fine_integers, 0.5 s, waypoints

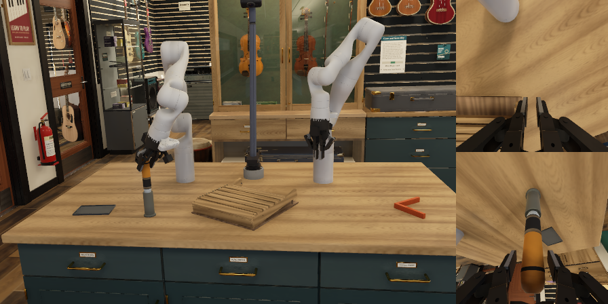R 504 -364 207, -28 -47 -83, 87 -50 -1, 50. L 296 294 195, 0 -1 -100, 50 87 -1, 14. Camera 2002 176 633, -96 -14 -24, -14 99 -4
50373,-36357,20716,23942,13901,-7266,5039,29620,29403,19480,-8123,-30343,166,1411

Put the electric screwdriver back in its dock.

51506,-34625,23894,23995,13914,-7160,5039,29639,29402,19507,-8251,-30338,-26,1410
